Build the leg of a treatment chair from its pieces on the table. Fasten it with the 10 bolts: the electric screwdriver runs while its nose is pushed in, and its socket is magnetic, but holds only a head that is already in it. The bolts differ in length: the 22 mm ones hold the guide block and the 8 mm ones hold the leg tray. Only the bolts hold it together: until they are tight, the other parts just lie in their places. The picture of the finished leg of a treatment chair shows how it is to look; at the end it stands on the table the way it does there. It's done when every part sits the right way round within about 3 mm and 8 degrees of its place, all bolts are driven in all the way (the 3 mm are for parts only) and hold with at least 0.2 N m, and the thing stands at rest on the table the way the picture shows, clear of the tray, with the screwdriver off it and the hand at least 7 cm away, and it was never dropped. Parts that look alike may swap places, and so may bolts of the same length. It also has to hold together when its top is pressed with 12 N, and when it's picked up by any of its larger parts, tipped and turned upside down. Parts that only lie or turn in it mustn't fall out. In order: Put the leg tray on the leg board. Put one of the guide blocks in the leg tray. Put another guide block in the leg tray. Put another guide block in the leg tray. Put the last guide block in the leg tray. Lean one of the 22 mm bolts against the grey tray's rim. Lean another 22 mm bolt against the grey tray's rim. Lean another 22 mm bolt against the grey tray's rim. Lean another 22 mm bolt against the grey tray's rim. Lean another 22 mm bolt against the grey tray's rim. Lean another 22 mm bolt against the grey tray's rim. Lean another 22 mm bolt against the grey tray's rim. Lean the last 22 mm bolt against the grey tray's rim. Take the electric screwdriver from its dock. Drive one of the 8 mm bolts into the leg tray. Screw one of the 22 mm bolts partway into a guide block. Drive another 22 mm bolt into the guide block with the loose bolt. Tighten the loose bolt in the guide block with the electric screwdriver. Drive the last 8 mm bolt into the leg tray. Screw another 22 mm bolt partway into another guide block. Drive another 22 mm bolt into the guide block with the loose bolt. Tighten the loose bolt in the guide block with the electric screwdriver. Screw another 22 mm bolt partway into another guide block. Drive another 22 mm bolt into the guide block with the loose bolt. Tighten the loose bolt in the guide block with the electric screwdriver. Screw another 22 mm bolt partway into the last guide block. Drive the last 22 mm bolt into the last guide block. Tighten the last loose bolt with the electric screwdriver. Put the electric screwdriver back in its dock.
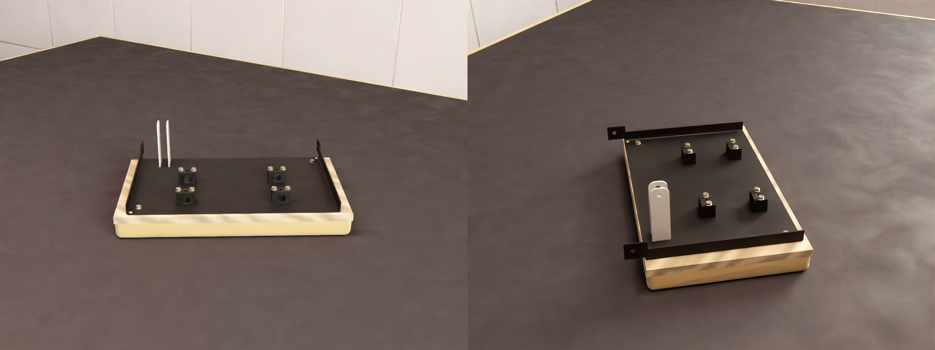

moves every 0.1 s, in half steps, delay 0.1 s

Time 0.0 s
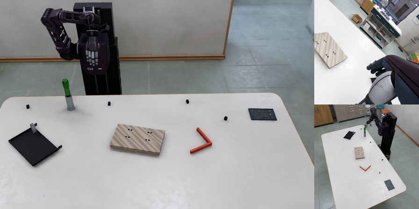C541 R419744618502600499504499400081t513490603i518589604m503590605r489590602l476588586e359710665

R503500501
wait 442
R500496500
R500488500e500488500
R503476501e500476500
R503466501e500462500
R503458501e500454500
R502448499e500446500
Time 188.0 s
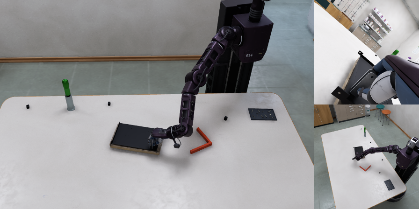C541 R497818536457590505412457518002t513529603i514549604m506537553r491536547l482535543e551749581

R498496507t502530485
R498496505
R499496503
hold
R503496501
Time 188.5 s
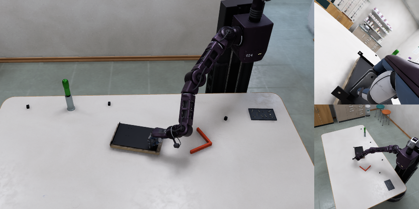C541 R497818537457590506411457518002t513529604i514549604m506537553r491536547l482535543e551749582

hold
hold
R502496506
R504496505501498502500
R504498505
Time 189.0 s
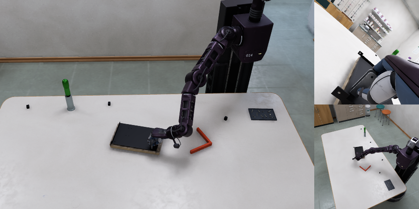C541 R497819537457590506412457518002t513529604i514549604m506537553r491536547l482535543e552750581

hold
R501498504501502502500
R501498504501504502500
hold
R502498506
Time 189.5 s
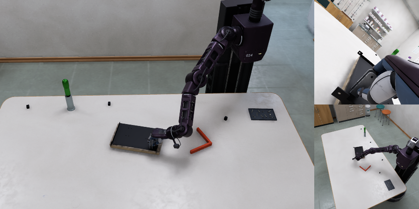C541 R497819537458590506411458519002t513529603i514549604m506537553r491536547l482535543e552750581

R502498506501498504500
hold
hold
hold
R502496506501500502500
Rt503530484
hold
hold
hold
Rt503530485
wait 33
Rt504530484
hold
hold
hold
hold
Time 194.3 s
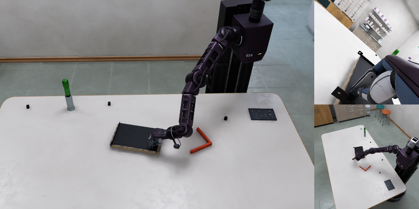C541 R497819537458590506411457518002t514529603i514549604m506537553r491536547l482535543e552750581

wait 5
R501498504499500503500
hold
R501496504497500503500t504530485
R501496502497502503500
R499494503
R499494503496502501500
hold
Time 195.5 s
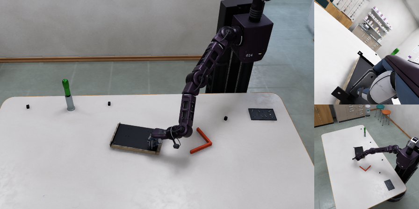C541 R497819537458590505412458520002t514529604i514549604m506537553r491536547l482535543e552751581

R501496504
R504496505499498503500
R505496507497496503500e488486502
hold
R503494503499500503500
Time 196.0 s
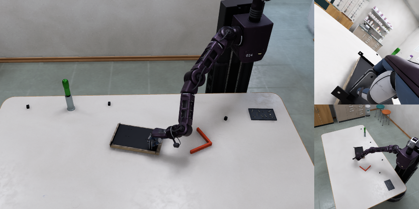C541 R496819537458591502411458520002t514529604i514549604m506537553r491536547l482535543e550749582

R503494503501502502500
hold
R503496503
Rt503531484
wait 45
R501498504
hold
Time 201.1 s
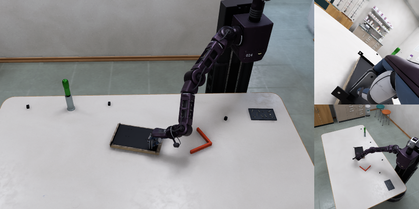C541 R497819537458591502411458520002t514529603i514549604m506537553r491536547l482535543e550748582

R503500503503500503500
R503500503500500500500t502516494i503483493
R503500503500500500500t501500500i500499500
Rt499498500i499502500
Rt499492501i495507501r500500501
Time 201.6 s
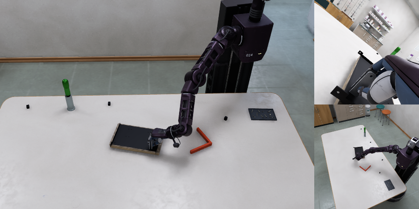C541 R497820537459591502411459520000t515531603i520547604m506537553r491536547l482535543e551749582

Ri498505500
Ri499503500
Rt500498500i499500500
Ri499499500
R501496502496500501500t500496500i499503500m500499504r500498503l500499503
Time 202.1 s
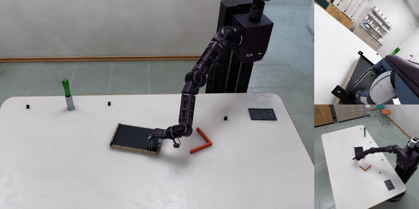C541 R497820537458591502411458520010t514523604i514554605m506537553r491536548l482535543e551750582

R501496504488500502500t499496500i499505500m500499506r500498505l500498504
R502492506483500505500t499497501m500499506r500498506l500498506
R502490506480500504500m499500506r500499505l500499504
R502482506484500502500r500500503l500500503
R502470506
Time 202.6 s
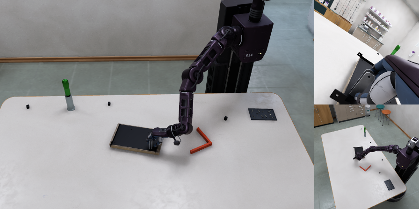C541 R497819537456589492412459525015t513519605i513559605m505536561r491534554l482533549e547747583

R501458504496500501500l500500501
R501452502
R501454502
R501456502
R501466504
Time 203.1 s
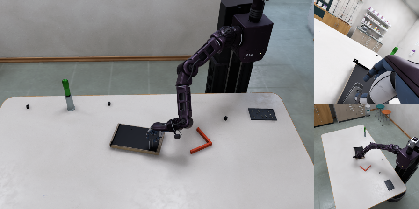C541 R496810537455589490413459526015t513520605i513559605m505536562r491534555l482533550e541739587

R503480503
R501492502
hold
hold
hold
hold
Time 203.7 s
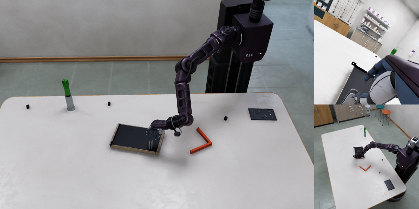C541 R496806537455589490413459526015t513520605i513559605m505536562r491534555l482533550e539736588

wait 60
R503496501
R507482497500496500500e499480498
R513466490499490498500
R525470477499480498500e493466503
R536488467499468496500
R545500457499460496500
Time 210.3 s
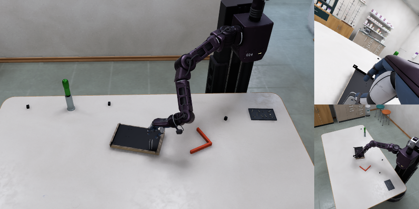C541 R498802535457589487411459520015t513520605i513559605m505536562r491534555l482533550e537732589

R546504454499458496500
R549506455499458496500
R549506455499458496500
R552504456500458496500
R552502458500456496500
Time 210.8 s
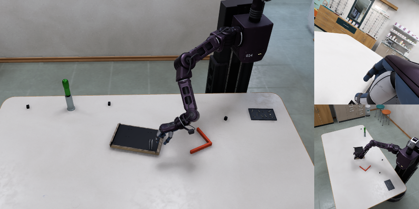C541 R509803523466590473408462489015t513520605i513559605m505536562r491534555l482533550e537731589

R558502460500456496500e495508508
R558504462499458496500i500501500
R560506466500458496500i500500501
R562508467501458497500
R563506469501458497500i499499500
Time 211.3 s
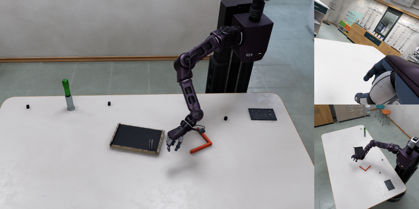C541 R522805513481591464417465457016t513520605i513560605m505536562r491534555l482533550e537732589

R566506472501458497500
R566504476502458495500
R567504480502458495500
R568506482503458497500
R571508485503458497500
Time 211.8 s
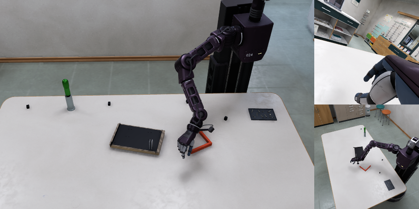C541 R537806505497592462436469430015t513520605i513559605m505536562r491534555l482533550e538732589

R573508489503456497500
R574506491503458497500
R575506494503458497500e512498487
R578506495503458497500t500501500i500499500
R577506498503458497500
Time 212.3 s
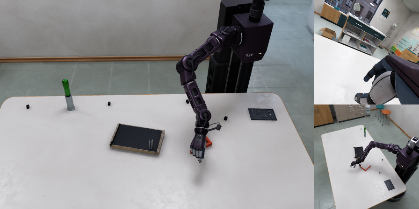C541 R554808502512593466464472411015t513520605i513559605m505536562r491534555l482533550e540733586

R577504500504458499500
R575504505504458499500
R577504511504458499500
R577506515503458497500
R577508517505458496500
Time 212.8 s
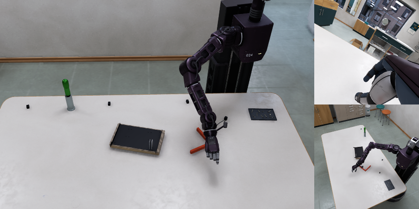C541 R573810501524594475497475403014t513520605i513558605m505536562r491534555l482533550e544733583

R576508520506458498500
R575506522504458499500
R575506527504458499500
R574506531504458499500
R570506537504458499500
